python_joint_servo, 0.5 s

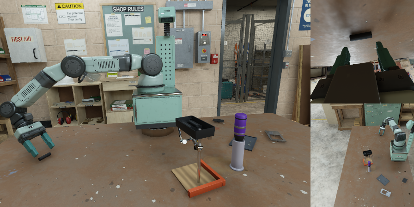R joints 74 82 -5 47 30 84 29, 222 -522 44, 29 58 -76, -89 45 0, 63. Camera 917 -73 391, -97 7 -24, 8 100 -4
arm.servo_j([1.290, 1.436, -0.083, 0.828, 0.516, 1.473, 0.498])
arm.gripper.move(0.063)

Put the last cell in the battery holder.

arm.servo_j([1.293, 1.476, -0.082, 0.794, 0.517, 1.467, 0.497])
